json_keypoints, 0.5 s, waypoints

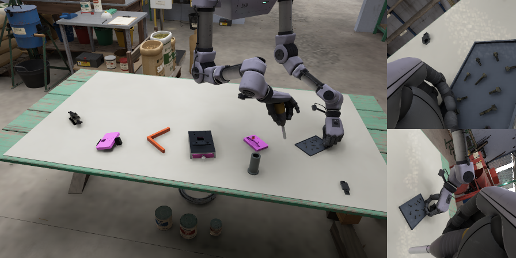R 437 -141 239, 42 22 -88, -16 97 17, 25, tips 15 21 124, 22 63 126, 5 61 126, -11 55 122, -36 83 110. L 485 174 0, 1 -1 -100, -76 65 -1, 0, tips 16 -39 107, 21 -53 108, 5 -43 71, -11 -41 63, -27 -38 57. Base. Camera 989 -946 827, -67 47 -58, 56 83 1
{"right": {"points": [386.6, -167.4, 344.2, 440.9, -163.3, 234.9, 433.7, -119.1, 242.4], "thumb": [14.7, 21.4, 124.2], "index": [21.9, 62.8, 125.5], "middle": [5.0, 61.1, 125.5], "ring": [-11.5, 55.0, 121.9], "little": [-35.7, 83.4, 109.9]}, "left": {"points": [484.0, 175.5, 120.4, 477.4, 180.9, 0.3, 492.6, 168.0, 0.6], "thumb": [16.3, -39.5, 107.1], "index": [21.4, -52.9, 107.8], "middle": [5.0, -43.4, 71.0], "ring": [-11.4, -40.5, 63.4], "little": [-27.1, -37.6, 56.6]}, "base": [0.0, 0.0, 0.000]}

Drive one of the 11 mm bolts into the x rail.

{"right": {"points": [386.8, -167.4, 345.3, 439.9, -156.9, 237.1, 435.1, -126.5, 242.2], "thumb": [20.6, 61.5, 108.6], "index": [19.9, 37.0, 113.7], "middle": [5.0, 47.6, 119.6], "ring": [-11.6, 55.5, 121.9], "little": [-35.9, 83.4, 109.9]}, "left": {"points": [484.9, 176.0, 118.2, 478.4, 181.3, -2.0, 493.6, 168.4, -1.7], "thumb": [15.9, -42.8, 108.5], "index": [21.6, -51.2, 110.1], "middle": [5.0, -43.5, 74.7], "ring": [-11.4, -39.5, 66.1], "little": [-27.1, -37.6, 60.0]}, "base": [0.2, 0.4, 0.000]}
